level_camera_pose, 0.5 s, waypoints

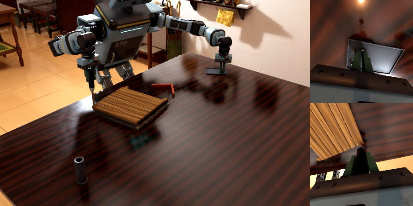R -337 713 1494, 0 100 -1, -68 -1 -74, 29. L 460 905 2009, 0 100 0, -98 0 18, 6. Base. Camera 920, 0 50 87, 100 0 0
R416678623500600499432499426029 L615726752500600500402500518006 B500500500

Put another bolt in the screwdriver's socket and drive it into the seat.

R416680623500600499433499426000 L615727752500600500402500518000
